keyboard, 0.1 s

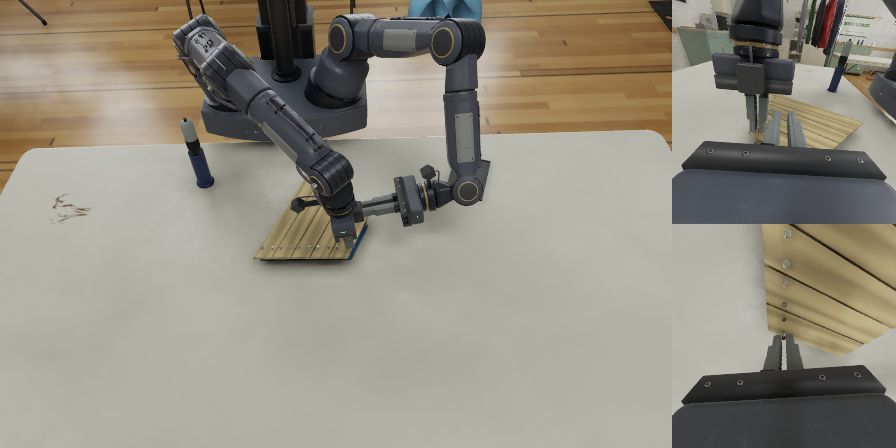R -4 951 726, 14 99 1, -9 0 100, 6. L 37 898 777, -98 16 -9, -9 0 100, 9. Base. Camera 1011, -3 77 63, 100 4 0

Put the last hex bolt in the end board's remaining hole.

R> f1 w1 x6
